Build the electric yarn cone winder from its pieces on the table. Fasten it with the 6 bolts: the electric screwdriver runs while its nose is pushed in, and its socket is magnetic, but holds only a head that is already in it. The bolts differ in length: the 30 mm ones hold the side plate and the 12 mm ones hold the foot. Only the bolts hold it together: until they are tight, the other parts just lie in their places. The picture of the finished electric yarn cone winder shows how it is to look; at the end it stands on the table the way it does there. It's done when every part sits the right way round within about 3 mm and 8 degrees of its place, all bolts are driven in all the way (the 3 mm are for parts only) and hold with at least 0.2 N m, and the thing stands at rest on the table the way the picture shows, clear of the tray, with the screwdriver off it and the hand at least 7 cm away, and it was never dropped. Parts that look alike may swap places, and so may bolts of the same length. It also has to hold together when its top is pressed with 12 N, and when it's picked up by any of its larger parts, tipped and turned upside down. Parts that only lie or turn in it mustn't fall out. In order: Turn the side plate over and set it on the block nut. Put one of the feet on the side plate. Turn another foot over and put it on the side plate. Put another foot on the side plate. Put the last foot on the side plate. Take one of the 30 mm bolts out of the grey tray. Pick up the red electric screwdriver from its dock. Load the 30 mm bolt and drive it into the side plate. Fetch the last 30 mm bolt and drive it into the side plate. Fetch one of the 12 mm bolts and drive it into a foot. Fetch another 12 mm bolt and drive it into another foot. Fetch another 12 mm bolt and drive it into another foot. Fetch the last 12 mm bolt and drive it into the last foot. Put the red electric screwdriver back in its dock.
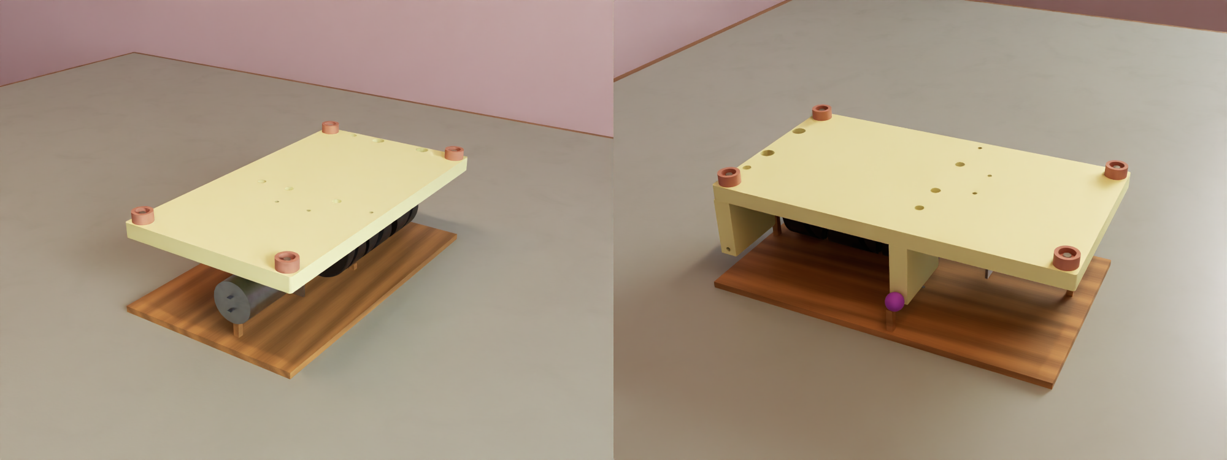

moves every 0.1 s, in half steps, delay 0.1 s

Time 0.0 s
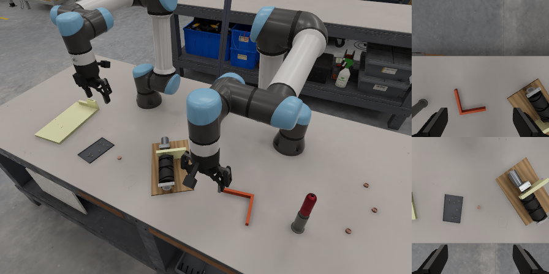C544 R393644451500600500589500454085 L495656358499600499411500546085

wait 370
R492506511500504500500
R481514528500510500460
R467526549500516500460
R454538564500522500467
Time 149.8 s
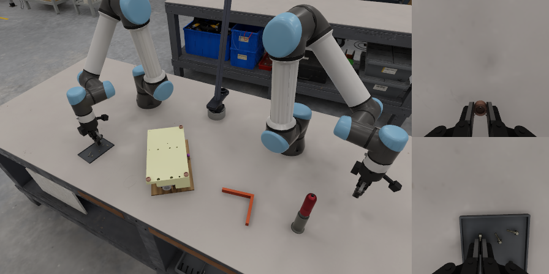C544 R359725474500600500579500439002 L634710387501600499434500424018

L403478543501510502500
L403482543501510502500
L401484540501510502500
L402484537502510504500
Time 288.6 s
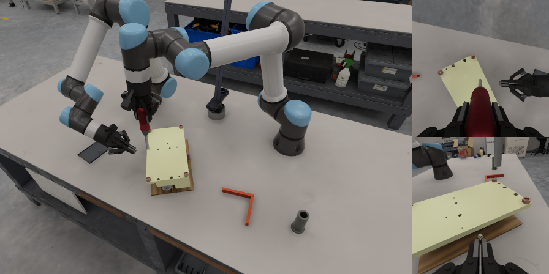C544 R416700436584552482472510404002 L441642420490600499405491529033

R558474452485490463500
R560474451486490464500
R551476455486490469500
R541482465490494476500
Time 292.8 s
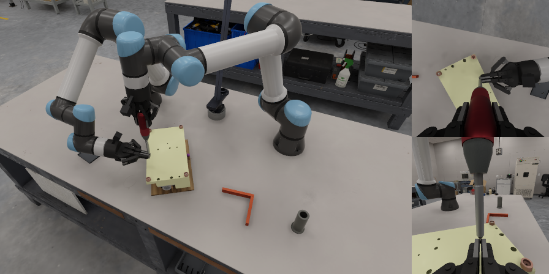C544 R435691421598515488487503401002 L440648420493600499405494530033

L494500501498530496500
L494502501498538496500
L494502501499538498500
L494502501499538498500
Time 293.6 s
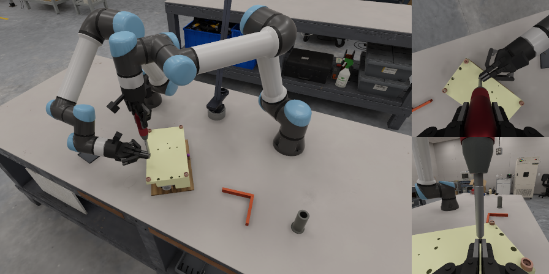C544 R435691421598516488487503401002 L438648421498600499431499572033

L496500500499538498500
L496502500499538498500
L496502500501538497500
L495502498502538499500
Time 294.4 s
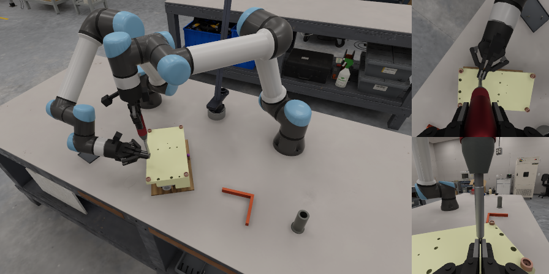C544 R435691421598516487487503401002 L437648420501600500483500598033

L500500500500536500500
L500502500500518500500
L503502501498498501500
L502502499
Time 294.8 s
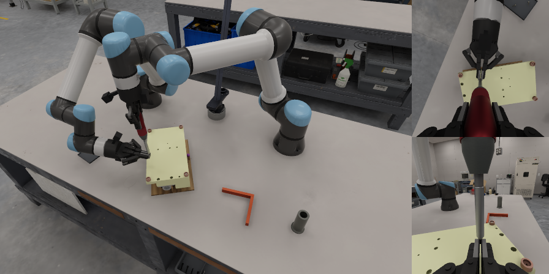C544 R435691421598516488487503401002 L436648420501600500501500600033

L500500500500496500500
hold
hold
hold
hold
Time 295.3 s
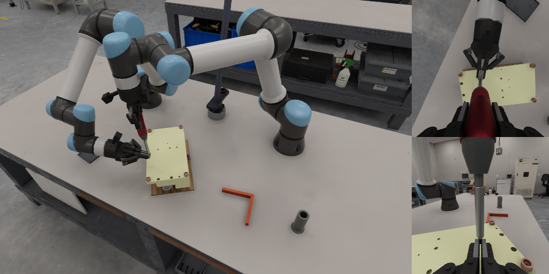C544 R435691421598516488487503401002 L437648421501600500498500600033

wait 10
L500498500
L500490500
L500482500
L500478500
L498482501
hold
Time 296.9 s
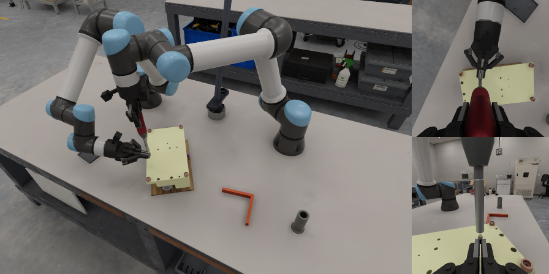C544 R435691421598515487487503401002 L437646421501600500498500600033

R500502500
hold
hold
hold
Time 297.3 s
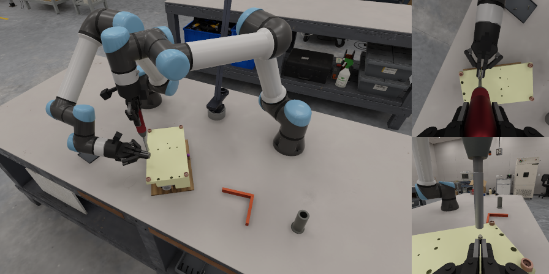C544 R435691421598515488487503401002 L436645421501600500498500600033

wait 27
L500502500499500498500
L498506501496500497500
L496510502496500497500
L497510504496500497500
R500498500 L499508503
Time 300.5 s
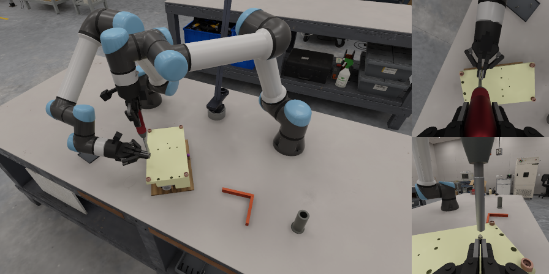C544 R435691421598515488487503401002 L436646421502600499498501600033

L499504503
L500502500
L500502500
L500502500
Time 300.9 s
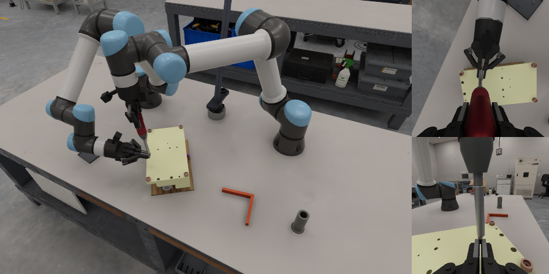C544 R435691421598515488487503401002 L436648421503600498498502600033

hold
L498502501
L496502502
hold
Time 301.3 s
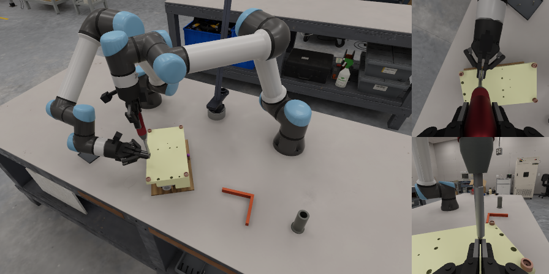C544 R435691421598515488487503401002 L436648421503600498498502600033

hold
L498500501497488499500
L495500503496472497500
L494502501496462497500
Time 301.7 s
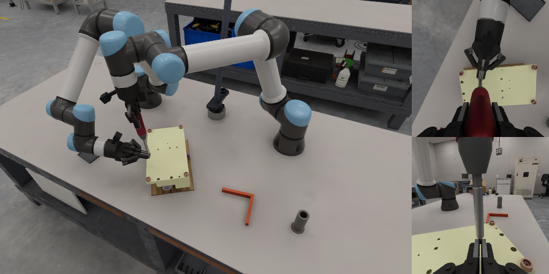C544 R435691421598515488487503401002 L435648422504600497492503600033

L494502501496462497500
L496502500497462499500
L496500502496462500500
L496500502496462500500
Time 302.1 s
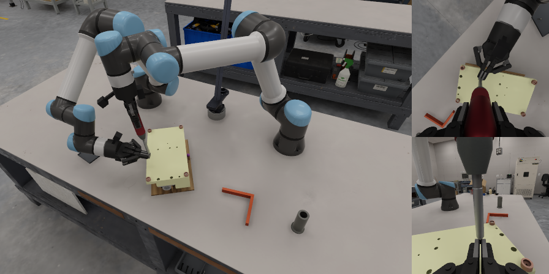C544 R435691421598515488487503401002 L434648422507600496464506593033

L496500500496462500500
R500500500 L496500497497462499500
L497498499496462500500
L497500499496462500500
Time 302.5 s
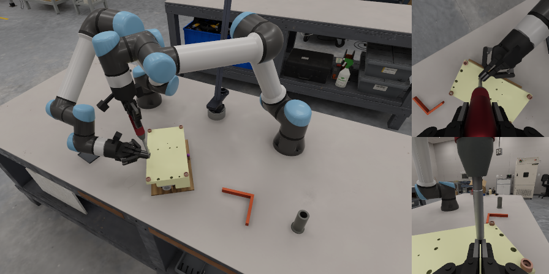C544 R435691421598515487487503401002 L433649422509599496439509579033

L498498501496464500500
L496498500496464500500
L496498502493462499500
L496500500493462499500
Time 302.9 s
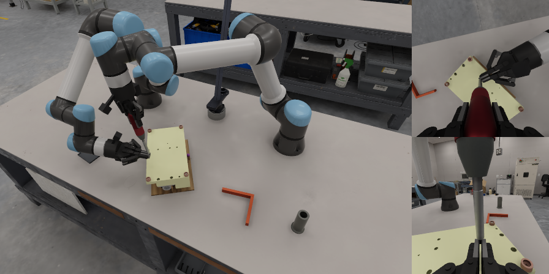C544 R435691421598515488487503401002 L433649422511599495419512558033

L496498500494462501500
L497498499496462500500
L498498501495464503500
L500498500
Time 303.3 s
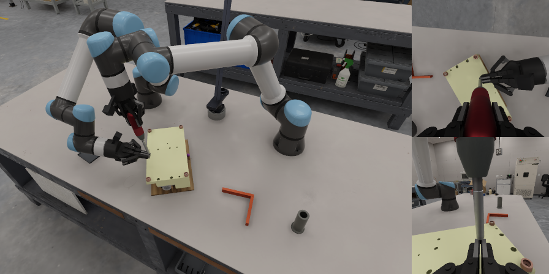C544 R435691421598515488487503401002 L432649422513599494406514532033

L500498500498500501500
L500498500500506500500
hold
hold
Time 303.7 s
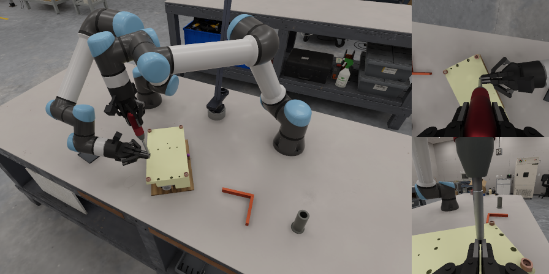C544 R435691421598515487487503401002 L432649422513599494405514529033

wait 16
R500500500500500500514
R500500500500500500508
hold
hold
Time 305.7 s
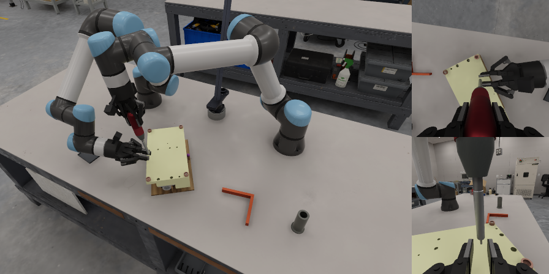C544 R435691421598515488487503401019 L432649422512599494405514529033

R498500501 L500496500
R489500501 L500492500
R479502504496500500500 L503490494
R471506508490498503500 L508490480501500502500
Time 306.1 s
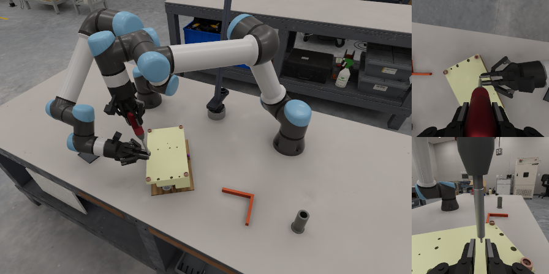C544 R434691421598515487487503401014 L432648422512599494405514529033

R466508513483494506500 L513498460504500507500
R464510518473490509500 L516512435504500512500
R468510521467490510495 L519526423505500513500
R471510522463490512500 L517534424504500516500
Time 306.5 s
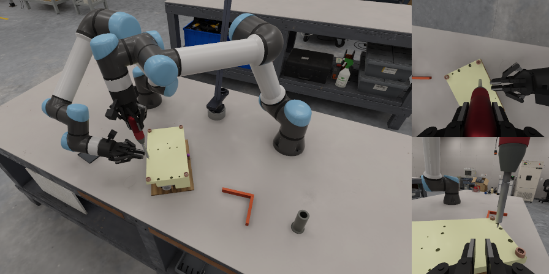C544 R427693424598518489491489401014 L435649414508600496405509529033

R475508522464488514500 L513536442502500512500
R475508522466488513500 L507534469501500506500
R475508522468488512500 L503526487
R475508522468488512500
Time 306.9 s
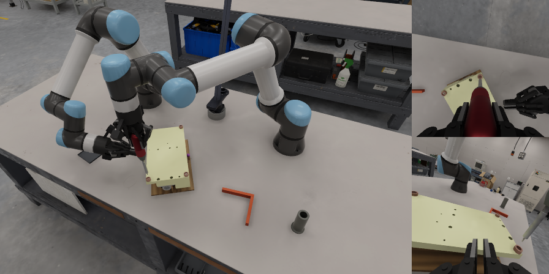C544 R421695429597524491501463407008 L437657401499600498404500530033

R475506522466486513500
R475508522466486513500
R476508519466486513500
R478508518468486512500
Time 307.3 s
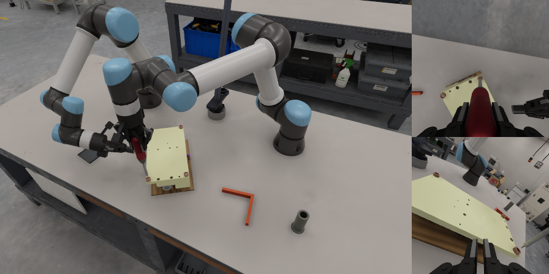C544 R417696433595530493512443418008 L437658401499600498404500530033

R479508520469484514500
R478508518469484514500
R478508518469484514500
R477508521469484514500
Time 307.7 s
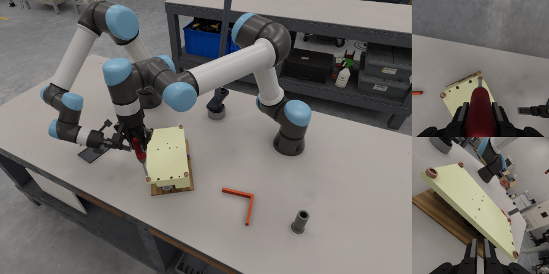C544 R411698438592538496528426439008 L437658401499600498404500530033

R479508520469484514500
R478508518469482514500
R478508518469482514500
R478508518469482514500
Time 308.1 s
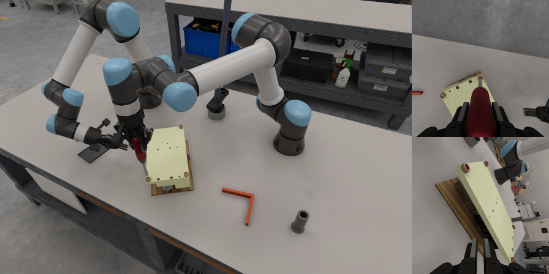C544 R407700442589545497540418460008 L437658401499600498404500530033

R478508518471480513500
R477508516472480515500
R480508517470480516500
R481506516472480515500
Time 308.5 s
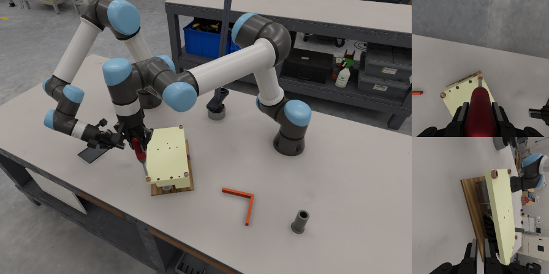C544 R401702446584554498554416489008 L437658401499600498404500530033

R479506515472478515500
R478508518472478516500
R479508520474478516500
R477508521474478516500
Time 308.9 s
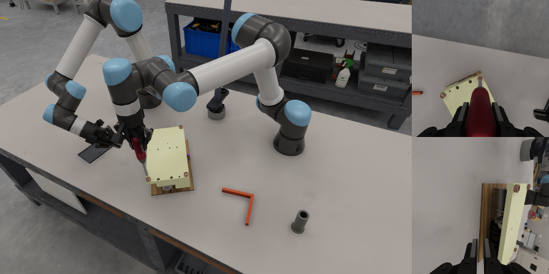C544 R396704450578563498562423516008 L437658401499600498404500530033

R474510520474476516500
R475512522474474516500
R475510522477474516500
R476510519477476516500
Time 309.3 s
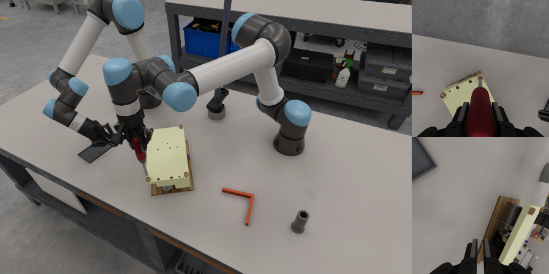C544 R391706454572569498564434539008 L437658401499600498404500530033

R477510521477474516500
R475508522478474518500
R475508522480472517500
R475510522480472517500
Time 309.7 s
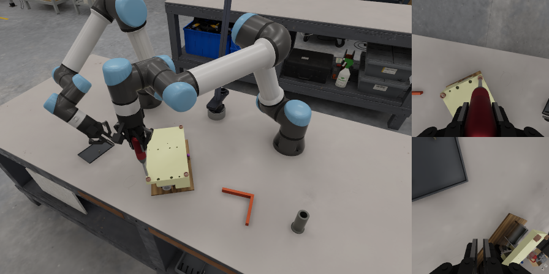C544 R385708459562578498561453564008 L437658401499600498404500530033

R475512522480472517500
R473512523481472516500
R473512523484470517500
R474510524485470519500
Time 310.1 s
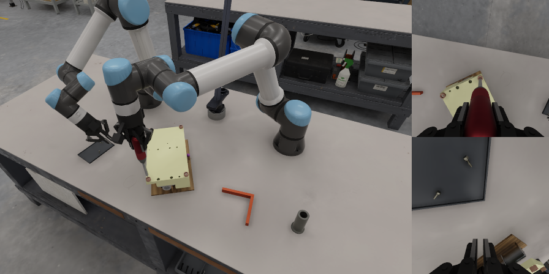C544 R380711464553585498550471582008 L437658401499600498404500530033

R474510524485470519500
R473510525485470519500
R471512526487470518500
R468514525489468517500
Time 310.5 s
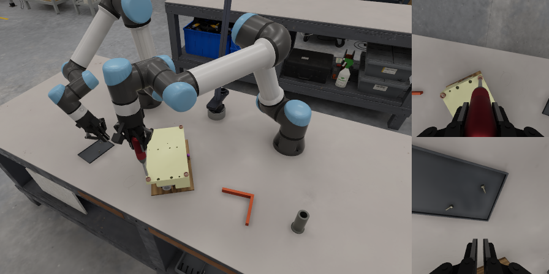C544 R374713469542591498532487594008 L437658401499600498404500530033

R465516525490468519500
R467520524491470518500
R473524521494476514500
R479528515496484509500
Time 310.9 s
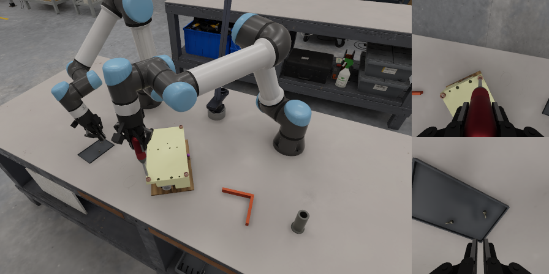C544 R366717474530595499510498599008 L437658401499600498404500530033

R487524509498492505500
R495512503
hold
hold
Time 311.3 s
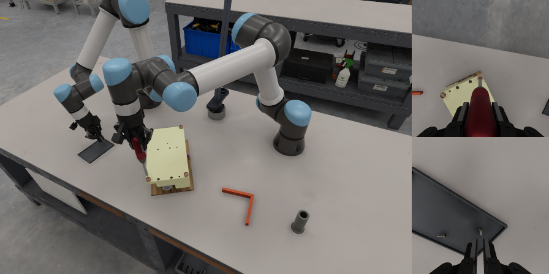C544 R363721476526597499503500600008 L437658401499600498404500530033

hold
R501500502
hold
R500500500
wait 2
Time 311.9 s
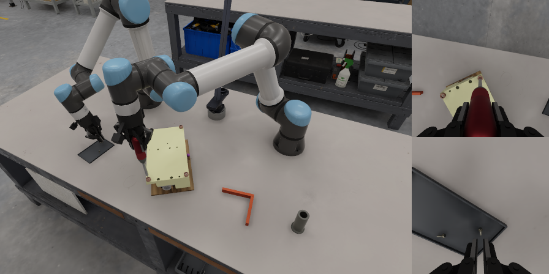C544 R363721477526597499503500600008 L437658401499600498404500530033

hold
hold
hold
hold
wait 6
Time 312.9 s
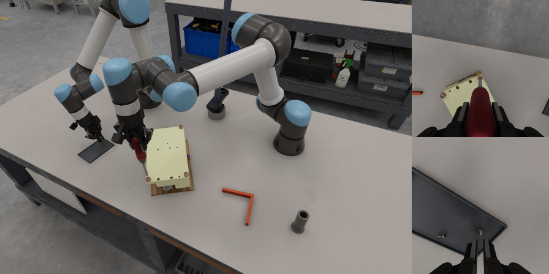C544 R363721477526597500503500600008 L437658401499600498404500530033

hold
hold
hold
hold
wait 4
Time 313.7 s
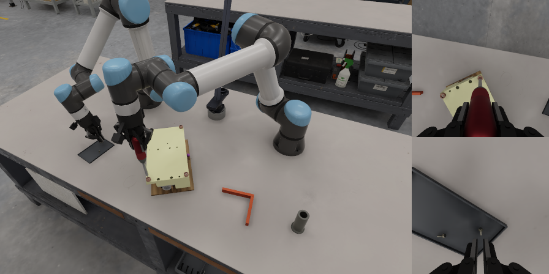C544 R363721477526597500503500600008 L437658401499600498404500530033

hold
hold
hold
hold
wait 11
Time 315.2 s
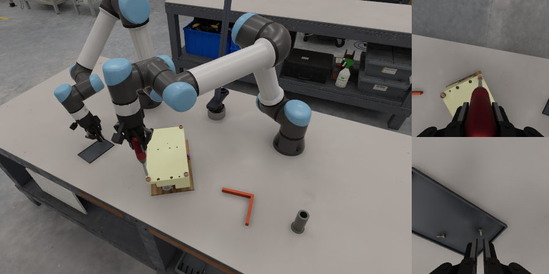C544 R363721477526597500503500600008 L437658401499600498404500530033

hold
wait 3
R500502500 L500500500
R501508502500496500500 L500504500
R503516501500494500500 L501508502
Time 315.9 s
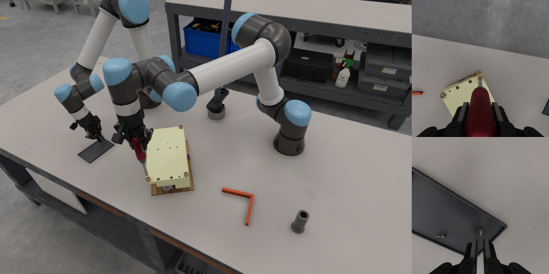C544 R363721477526597500503500600008 L437658401499600498404500530033

R503516501 L500510500
R500510500 L500508500
R500506500 L499506498
L499504498
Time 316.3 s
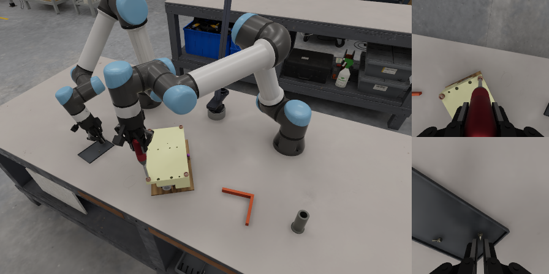C544 R363724477526597500500500600008 L438661401499600498404500530033

R499504498
R497504499 L500502500
R498504501
R498504501 L500502500
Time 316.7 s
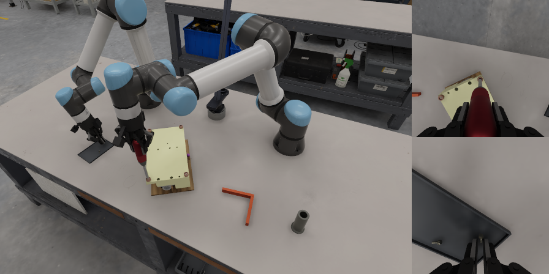C544 R363725476526597500500500600008 L437662401499600498404500530033

hold
L500502500
hold
hold
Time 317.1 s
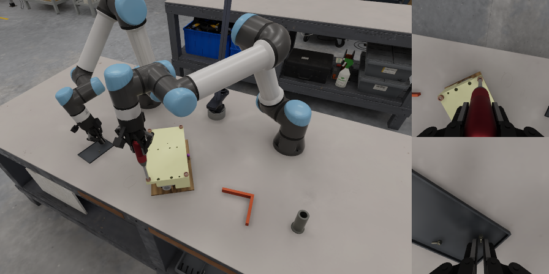C544 R363725477526597500500500600008 L437663401499600498404500530033

hold
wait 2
R500506500500500500492
L501500502
L503502501
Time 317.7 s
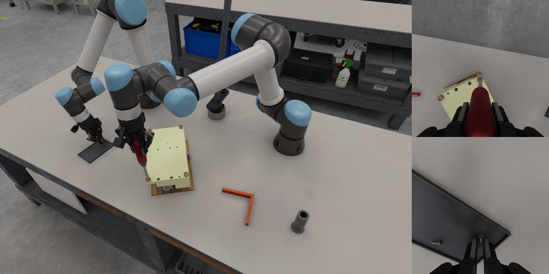C544 R363725477526597500500500600008 L437663401499600498404500530033

L503504501
L501504502
L500504500
L500506500
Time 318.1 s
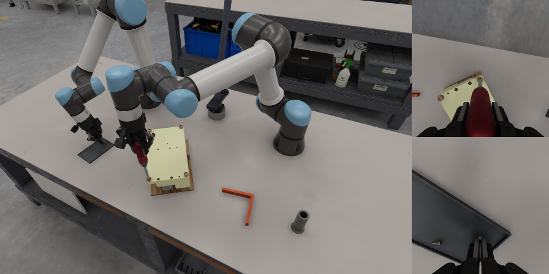C544 R363725476526597500500500600002 L438664401499600498404500530033

L499508498
L498510501
hold
hold
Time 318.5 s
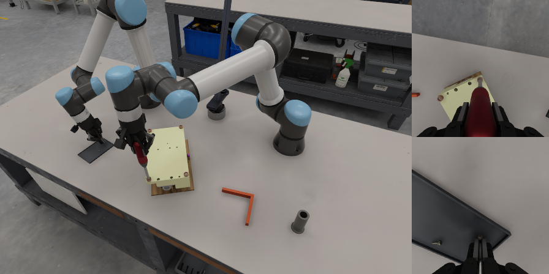C544 R363725476526597500500500600002 L438664401499600498404500530033

L499506498
hold
hold
hold
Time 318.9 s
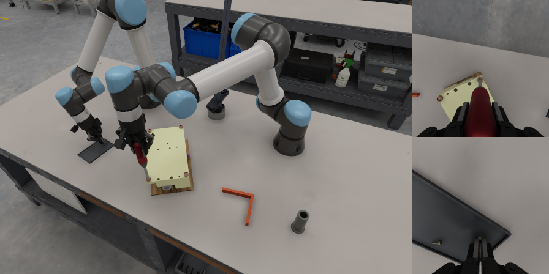C544 R363725476526597500500500600002 L437664401499600498404500530033

hold
hold
hold
hold
